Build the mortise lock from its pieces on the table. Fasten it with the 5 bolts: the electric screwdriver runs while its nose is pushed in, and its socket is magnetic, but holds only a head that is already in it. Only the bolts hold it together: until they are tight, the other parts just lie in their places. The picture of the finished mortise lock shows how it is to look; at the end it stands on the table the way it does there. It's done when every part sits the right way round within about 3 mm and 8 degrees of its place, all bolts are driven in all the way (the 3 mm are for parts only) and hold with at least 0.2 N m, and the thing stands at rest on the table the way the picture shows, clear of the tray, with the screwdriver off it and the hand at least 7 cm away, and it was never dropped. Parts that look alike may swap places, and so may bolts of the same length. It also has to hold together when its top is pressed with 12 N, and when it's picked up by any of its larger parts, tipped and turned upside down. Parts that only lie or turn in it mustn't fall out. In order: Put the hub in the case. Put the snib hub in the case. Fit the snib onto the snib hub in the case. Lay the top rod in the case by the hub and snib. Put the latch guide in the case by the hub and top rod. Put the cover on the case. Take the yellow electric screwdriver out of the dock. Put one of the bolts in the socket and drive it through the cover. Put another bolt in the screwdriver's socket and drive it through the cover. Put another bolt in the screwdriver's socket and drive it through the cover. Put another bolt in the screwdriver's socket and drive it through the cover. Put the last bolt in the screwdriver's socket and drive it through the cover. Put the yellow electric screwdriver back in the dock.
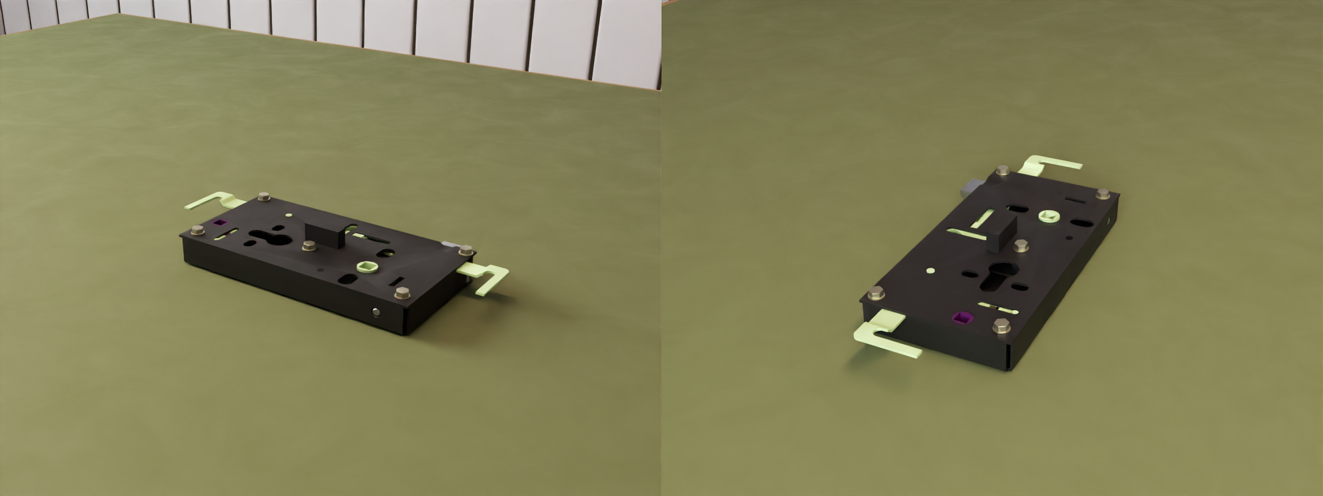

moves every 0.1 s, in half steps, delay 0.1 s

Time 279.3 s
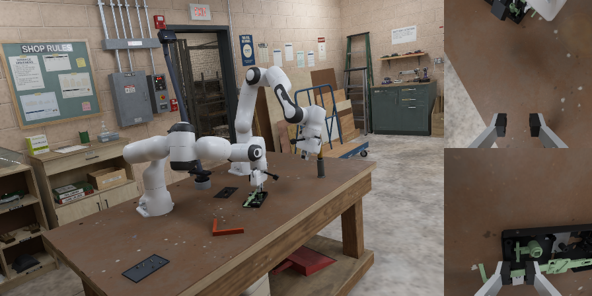C512 R531655659494599486463485408018e447568591 L596622673462592491476500597029e561507759

R498502494510500498500
R498502494509500496500
R499502496509500496500
R499502496509500496500
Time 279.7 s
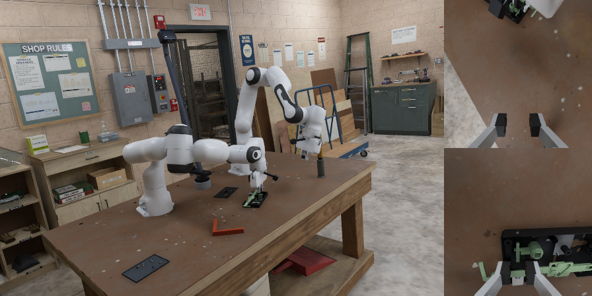C512 R530655658497600494463493408018e443570587 L596622673462592491476500597029e561507759

R499502498509500496500
R499502498508500497500
hold
hold
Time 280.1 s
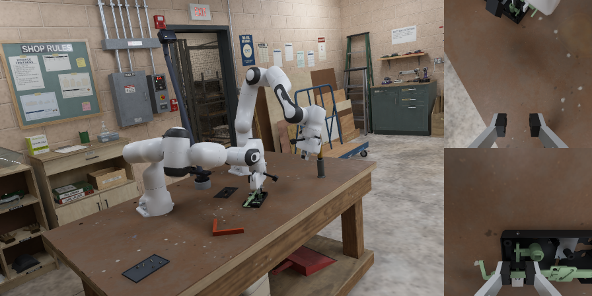C512 R530655658500600500463500407018e441572585 L596622673462592491476500597029e561507759

hold
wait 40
R502502499500502497500
R503502498499502496500
R502502499499502496500
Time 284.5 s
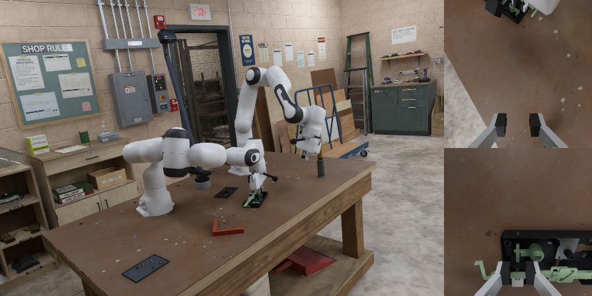C512 R530656658501600500462501408018e440572585 L596622673462592491476500597029e561507759

R502500499499500496500
R502502499500500497500
hold
hold
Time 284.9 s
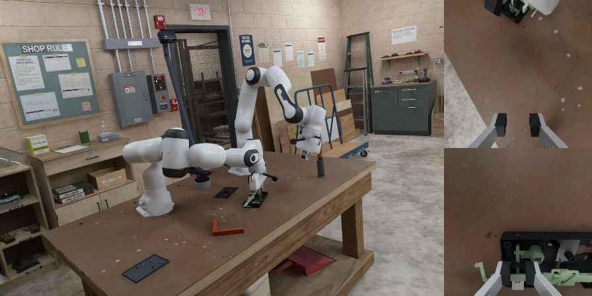C512 R531656658503600500461501408018e440572584 L596622673462592491476500597029e561507759

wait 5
R499500498500500500515
R499500498500500500508
R500500500
R501500502500500500495
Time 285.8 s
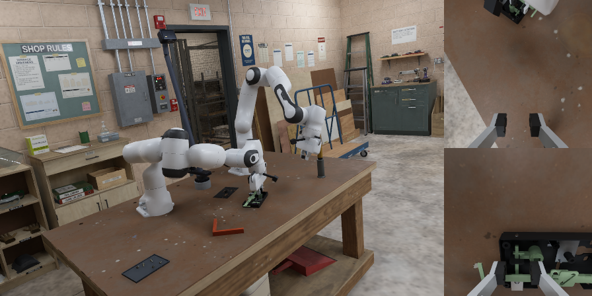C512 R531656657503600500461501408033e440572584 L596622673462592491476500597029e561507759

R501500502500500500494
R500500500
hold
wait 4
R500496500
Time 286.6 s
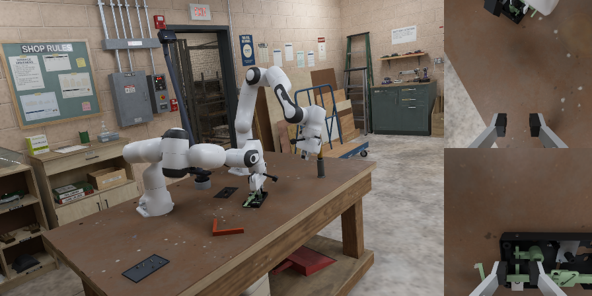C512 R531656657503600500461501408026e440572584 L596622673462592491476500597029e561507759

R500492500
R500488500
R500486500
R500484500e496500498
